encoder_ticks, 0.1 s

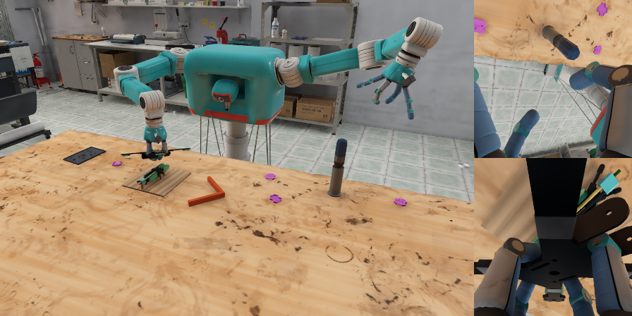R joints 84 29 -74 76 -95 87 -26, 519 -77 94, 1 -1 -100, -1 -100 1, 0, tips 0 -7 120, 15 0 118, 0 2 118, -17 0 119. L joints 63 106 -47 61 -62 115 -43, 328 639 339, 1 -32 -95, 89 -43 16, 48, tips 0 30 111, 96 0 108, 0 -31 111, -95 0 109. Torso joints 382. Base. Camera 1402 661 635, -81 -38 -44, -42 91 0
3003,2374,1211,2911,967,3035,1749,0,0,-7,120,15,0,118,0,2,118,-17,0,119,2766,3251,1516,2747,1345,3356,1557,48,0,30,111,96,0,108,0,-31,111,-95,0,109,382,0,0,2048

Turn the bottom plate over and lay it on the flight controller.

3008,2376,1213,2909,971,3040,1742,0,0,-6,120,15,0,120,0,-1,117,-14,0,120,2766,3251,1516,2748,1345,3356,1557,48,0,30,111,96,0,108,0,-30,111,-97,0,107,382,0,0,2048
